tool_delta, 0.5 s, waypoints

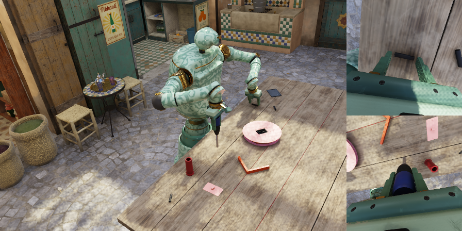R 126 891 1260, 0 100 0, -64 0 -77, 37. L 474 1146 1871, 17 96 20, 77 0 -64, 58. Base. Camera 1173, -6 54 84, 99 11 0

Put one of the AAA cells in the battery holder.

R500500499500500500483 L497500507500504500500 B500500500
